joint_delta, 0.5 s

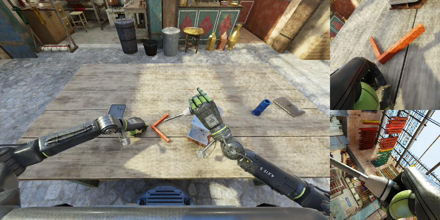R joints 5 51 -38 131 -93 -24 95, 440 -113 236, 96 25 -15, -2 55 84, 0, tips 15 43 122, 21 49 125, 4 45 121, -12 47 122, -27 89 109. L joints 43 54 -70 114 50 -43 13, 420 134 -2, 4 -4 -100, -66 75 -6, 1, tips 17 -36 106, 18 -59 108, 7 -44 71, -10 -41 63, -22 -39 57. Torso joints 379. Base. Head 0 50. Camera 98 0 583, 64 0 -77, 0 -100 0

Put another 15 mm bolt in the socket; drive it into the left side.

R499501502502508502495500t508523490i497474485m500499499r500500500l500500500 L496498499497495504500501t501501500i500500500m500500503r500501503l500500502 B500500500
